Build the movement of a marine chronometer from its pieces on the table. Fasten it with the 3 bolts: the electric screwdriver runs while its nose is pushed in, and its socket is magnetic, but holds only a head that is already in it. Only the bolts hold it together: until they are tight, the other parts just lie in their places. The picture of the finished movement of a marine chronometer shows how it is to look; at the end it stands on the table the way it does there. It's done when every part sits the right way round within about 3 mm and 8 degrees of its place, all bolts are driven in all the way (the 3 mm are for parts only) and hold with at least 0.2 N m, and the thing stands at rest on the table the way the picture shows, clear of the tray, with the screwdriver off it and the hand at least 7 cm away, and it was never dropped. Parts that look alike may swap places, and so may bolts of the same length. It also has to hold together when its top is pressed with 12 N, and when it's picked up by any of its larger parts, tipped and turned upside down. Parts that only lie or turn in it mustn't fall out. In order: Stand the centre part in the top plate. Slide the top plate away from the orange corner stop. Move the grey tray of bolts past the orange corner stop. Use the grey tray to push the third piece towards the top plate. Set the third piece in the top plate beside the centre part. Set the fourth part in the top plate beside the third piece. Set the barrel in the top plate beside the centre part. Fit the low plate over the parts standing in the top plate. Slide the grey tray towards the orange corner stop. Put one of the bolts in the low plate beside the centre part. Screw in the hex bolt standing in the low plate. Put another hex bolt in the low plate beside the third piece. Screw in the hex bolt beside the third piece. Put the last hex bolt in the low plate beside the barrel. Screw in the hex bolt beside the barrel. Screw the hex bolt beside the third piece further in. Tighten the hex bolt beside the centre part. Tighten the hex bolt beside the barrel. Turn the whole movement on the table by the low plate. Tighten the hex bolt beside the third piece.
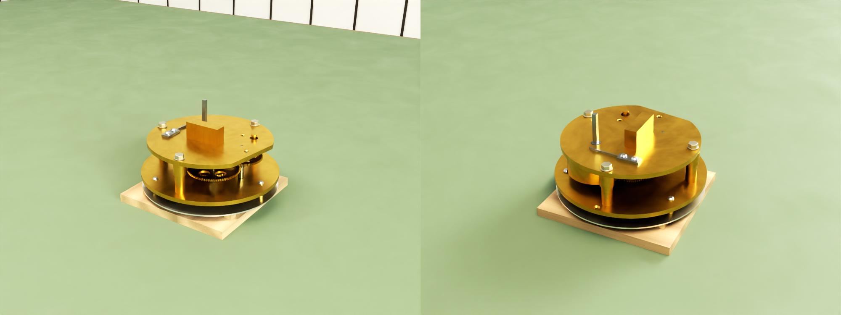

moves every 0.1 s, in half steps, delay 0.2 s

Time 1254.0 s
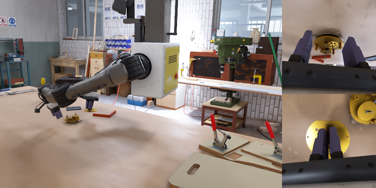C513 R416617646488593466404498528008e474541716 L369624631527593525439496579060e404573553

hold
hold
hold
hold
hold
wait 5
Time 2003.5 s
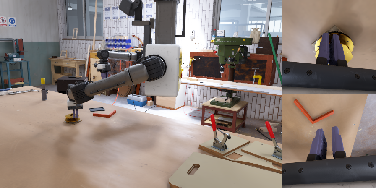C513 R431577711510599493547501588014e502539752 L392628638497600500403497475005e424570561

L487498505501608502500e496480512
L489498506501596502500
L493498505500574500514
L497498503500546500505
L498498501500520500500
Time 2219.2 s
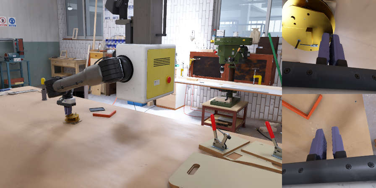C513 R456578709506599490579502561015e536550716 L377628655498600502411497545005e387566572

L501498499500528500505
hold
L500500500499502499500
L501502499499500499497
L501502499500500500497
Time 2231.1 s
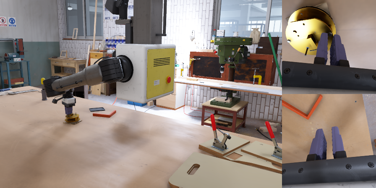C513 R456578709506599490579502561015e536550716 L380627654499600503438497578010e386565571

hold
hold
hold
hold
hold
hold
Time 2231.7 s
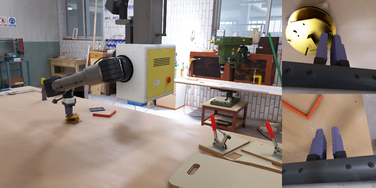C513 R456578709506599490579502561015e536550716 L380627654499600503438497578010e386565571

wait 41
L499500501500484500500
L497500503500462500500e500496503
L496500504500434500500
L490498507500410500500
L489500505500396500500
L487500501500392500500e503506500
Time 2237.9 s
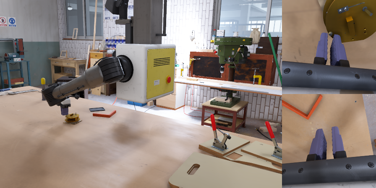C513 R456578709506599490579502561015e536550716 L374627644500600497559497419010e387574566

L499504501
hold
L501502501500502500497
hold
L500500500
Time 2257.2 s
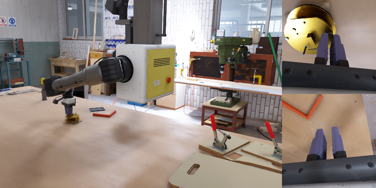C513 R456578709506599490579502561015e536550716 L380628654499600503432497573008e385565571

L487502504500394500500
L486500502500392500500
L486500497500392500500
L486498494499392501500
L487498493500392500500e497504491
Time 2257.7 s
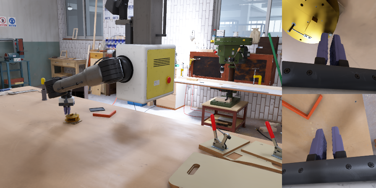C513 R456578709506599490579502561015e536550716 L374628654497600501401497484008e387567573

L490500490500392500500
L492500488500392500500
L495500489500392500500
L496500487500392500500e498510486
L499502487500392500500
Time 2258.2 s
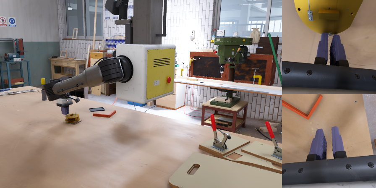C513 R456578709506599490579502561015e536550716 L371628649497600498459497409008e387569570

L500500486500392500500
L505500487500400500500e498512486
L507500490500420500500
L506500495500446500500
L500502497500474500500
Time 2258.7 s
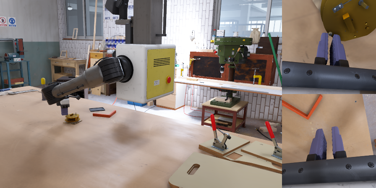C513 R456578709506599490579502561015e536550716 L373628644500600497550497413008e386573566

L499504499
L500504500
hold
L500502500
L500502500500500500497
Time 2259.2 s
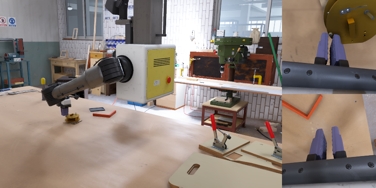C513 R456578709506599490579502561015e536550716 L374628643500600497564498423008e386574566

hold
hold
hold
L500500500500508500500
L498500504500528500500
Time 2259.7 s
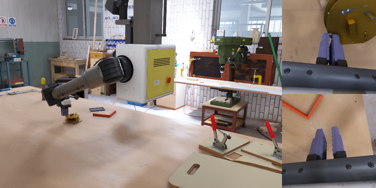C513 R456578709506599490579502561015e536550716 L374628643500600497564498423005e386574566

L496500507500554500507
L497500511500582500500
L498500513500600500500e500482514
L500500514500608500500
L502500514500608500500
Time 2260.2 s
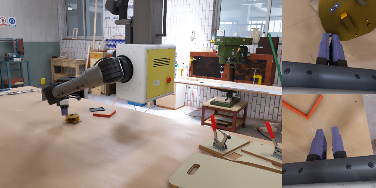C513 R456578709506599490579502561015e536550716 L372628645499600497532497405005e387573567

L507500513500608500500
L510500513500608500500e500486514
L511500512500608500500
L513500507500608500500
L513500505499608499500
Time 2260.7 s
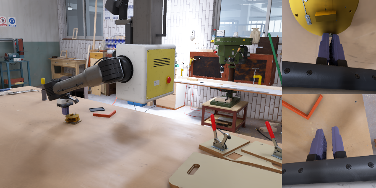C513 R456578709506599490579502561015e536550716 L371628651496600499431497428005e387569571

L514500503499608499500e500488506
L514502500499608499500
L516502499500608500500
L514502495500608500500
L513502493501600499500e493490493
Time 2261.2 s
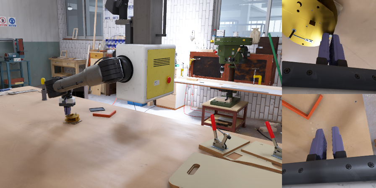C513 R456578709506599490579502561015e536550716 L376628655497600501402497519005e387566573

L509502495500580497500
L507500496500554500515
L504500499500526500505
hold
hold
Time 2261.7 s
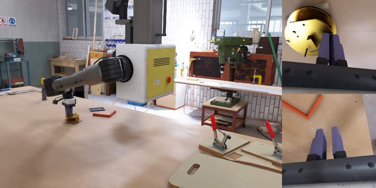C513 R456578709506599490579502561015e536550716 L380629654499600503438497579006e386565572

hold
L499496499
L499494499
hold
L500498500
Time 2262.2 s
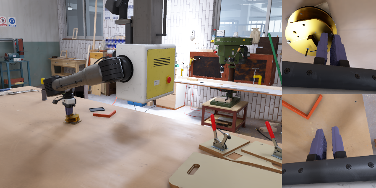C513 R456578709506599490579502561015e536550716 L380628654499600503439497579010e386565572

hold
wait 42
L499500501500488500500
L497500503501468501500
L494500505501440501500
L491500505500414500500
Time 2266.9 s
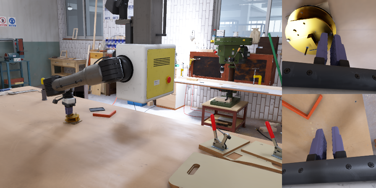C513 R456578709506599490579502561015e536550716 L380628654499600503434497575010e386564571

L489500505500398500500e504504507
L486500502500394500500
L486498500500392500500
L486500497499390499500
L487500495500392500500e501504499
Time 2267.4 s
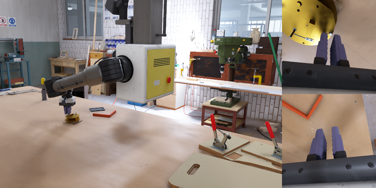C513 R456578709506599490579502561015e536550716 L375628654496600501400496501010e386566572

L487500493500392500500
L490500490500392500500
L493502487500392500500
L496500487500394500500e495508486
L498500486500392500500
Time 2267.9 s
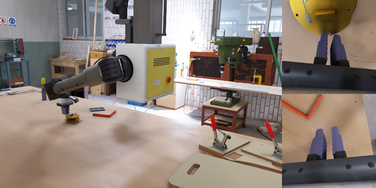C513 R456578709506599490579502561015e536550716 L371627650497600498445497417010e387569571

L499500487500392500500
L502502487500392500500
L505500487500404500500e499512487
L505500490500426500500
L502500496500454500500
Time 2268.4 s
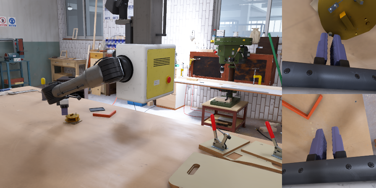C513 R456578709506599490579502561015e536550716 L373628644500600497539497408010e386572567

L500504500500478500500
L501504501
L501504501
hold
L500502500
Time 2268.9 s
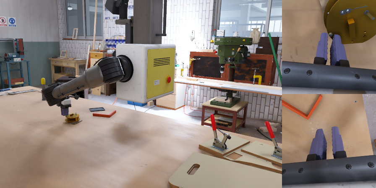C513 R456578709506599490579502561015e536550716 L374628643501600497564497423010e387574566

L500500500500500500497
hold
L500500500
hold
L500500500500500500497
hold
L499500501500512500500
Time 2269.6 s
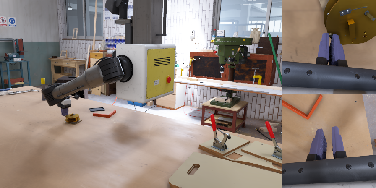C513 R456578709506599490579502561015e536550716 L374628643501600497564497423005e387574566

L497500503500534500507
L496500507500560500500
L495500510500586500500e497482511
L498500513500602500500
L500502514500608500500
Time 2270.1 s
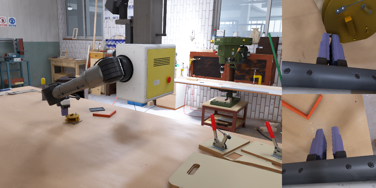C513 R456578709506599490579502561015e536550716 L373628644500600497544497410005e387573567

L502502514500608500500
L504502513500608500500
L507500513500608500500e500484514
L510500510500608500500
L511500509501608501500
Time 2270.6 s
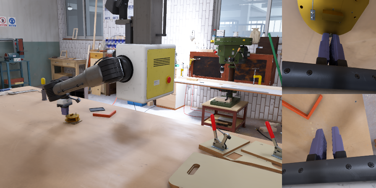C513 R456578709506599490579502561015e536550716 L371628650497600498451497413005e387570571

L513500507500608500500
L513500505500608500500e498488504
L513500502501608499500
L513500499501608499500
L513500496500608500500
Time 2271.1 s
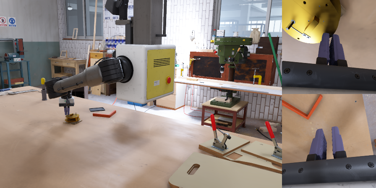C513 R456578709506599490579502561015e536550716 L375629654496600500400496493005e387567573

L511500495500596500500
L509500495500574500500e495490494
L506500497500548500514
L503500500500522500505
hold
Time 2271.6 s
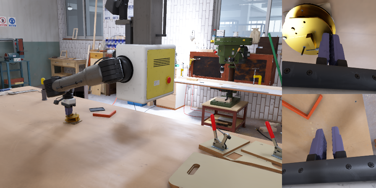C513 R456578709506599490579502561015e536550716 L379629654498600503428497569005e386565571

L500500500
L501498499500500500497
L499496499
L499494501
hold
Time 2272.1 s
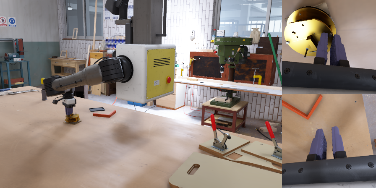C513 R456578709506599490579502561015e536550716 L380628654498600503439497579010e385565571

hold
L501500499500500500497
hold
hold
hold
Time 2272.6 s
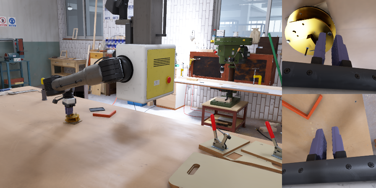C513 R456578709506599490579502561015e536550716 L380628654498600503439496579015e385564571

L500500500500500500497
hold
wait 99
R500500500500500500517
R504504502500494500500 L500488500
R508508506500484500500 L500472500500498500500
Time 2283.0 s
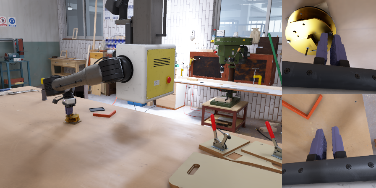C513 R456578709506599490579502561015e536550716 L380628654498600503439496579010e385564571

R514514509499474501500 L499460496500494500500
R518518510500468503500 L496460487499490499500
R518522510500464503500 L492466474499480499500
R518522510500462503500 L491472464499470499500
R517520512500462503500 L488474459500466497500
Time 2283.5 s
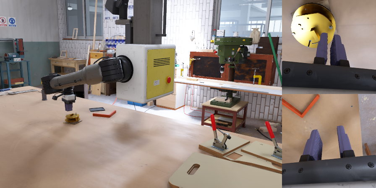C513 R459580710506599490568503574032e539551716 L380621653498600503436497577010e383561569

R517520512500462503500 L489476456500464497500e479486454
R519520512500462503500 L487478454499462499500
R519520512500464503500 L487478454499462499500
R518520513500464503500 L489478456499464499500
R518520513500462503500 L489476456499464499500
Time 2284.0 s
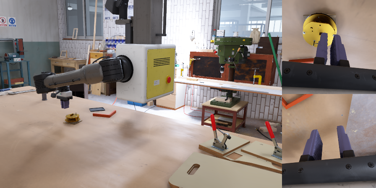C513 R464585712507599492541504591032e545552716 L377614643499600503418498557010e378558558

R519522512500462503500 L488474459499462499500
R518522510499462501500 L490472457499462499500
R518520510499462501500 L490472457499464499500
R517522512500462503500 L489472456499464499500
R518522510500464503500 L489474456497462497500
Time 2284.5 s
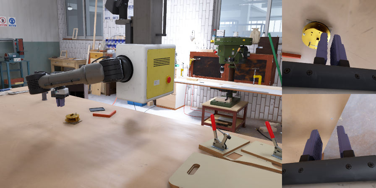C513 R470591715507600495504505600032e551552715 L372607630499600502402499522010e374556546

R519522512500464503500 L490476454497462497500e493484457
R519520512500462503500 L490476454499464499500
R518522513501462501500 L487474457499464499500
R518522510501464501500 L487474457499462499500
R518520510500464503500 L487474457496462498500
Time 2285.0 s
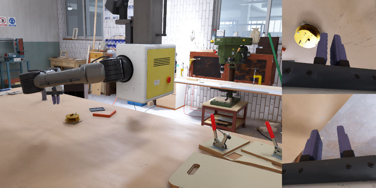C513 R475597718506600496469505595032e556552714 L369600617500600500401500488010e372552534

R519520512500462503500 L489476456496462498500
R519522512501462501500 L490476457499464499500
R518522510500462500500 L490476457499464499500
R518520510499464501500 L488476459496464498500
R519520512500464503500 L487476457496462498500
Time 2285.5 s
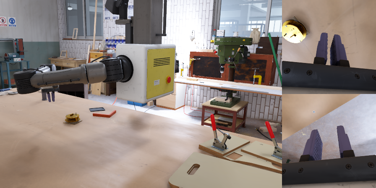C513 R481603721505600499439504579032e561552712 L365593605502600499411501454010e372550523

R519520512501462501500 L491476456497462500500
R520520509501462501500 L491476453497464500500
R520520509501462501500 L487476454496464498500e505480459
R519520512501462501500 L487474457496462498500
R518520513501462501500 L487474457497462500500
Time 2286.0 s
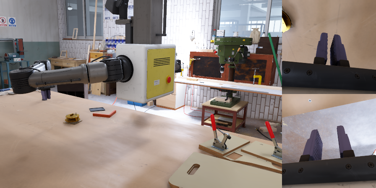C513 R487608724504600501415503553032e565552711 L362587592503600497432500427010e373547512

R519520512500464500500 L489476456497464500500
R521520510500464500500 L489478456496466498500
R519520512501464501500 L490480463499470499500
R518520513501462501500 L489484471499476499500
R519522512499462501500 L493490481497486500500
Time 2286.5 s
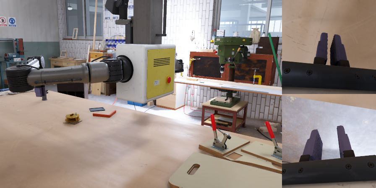C513 R493614728503600502402502521032e568551710 L359580580505600495460498408010e375543502

R519522512499462501500
R519520512501462501500
R519520512501462501500
R519520512501464501500
R518522510501464501500
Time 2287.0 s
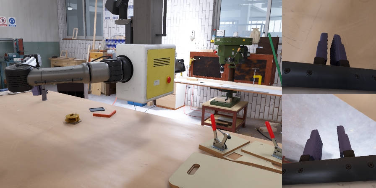C513 R498619731501600503401501490032e571551709 L358578575506600495471497404010e376542499

R515520510503468500500
R511516509500476500500
R505508506500486500500
R503502503
hold
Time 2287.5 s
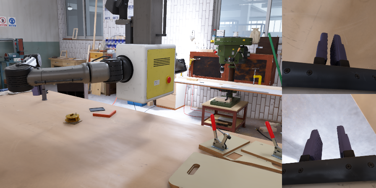C513 R503625735499600504410501457032e572551708 L358578575506600495471497404010e376542499

hold
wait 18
B500499501
B500496506
R500500500 B500491515
B500484525
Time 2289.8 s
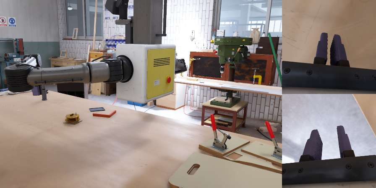C513 R503625736499600504411501455032e572551708 L358578575506600495471497404010e376542499

B499478535
B498472543
B497467551
B496461559
B493456566
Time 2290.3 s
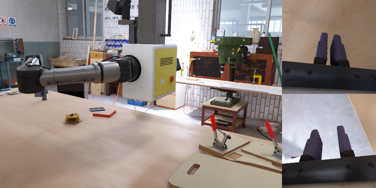C513 R490625742498600504416501445032e564551721 L365578566506600496482497402010e390542493

B490452571
B487449576
B483447579
B479446581
B476447582
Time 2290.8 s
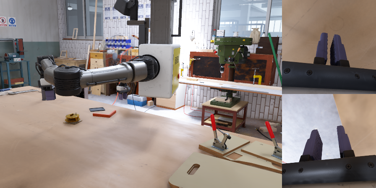C513 R464625751497600503433501425032e542551749 L389578548507600497508497400010e429542485

B473448583
B470450583
B468454580
B467459576
B467464571
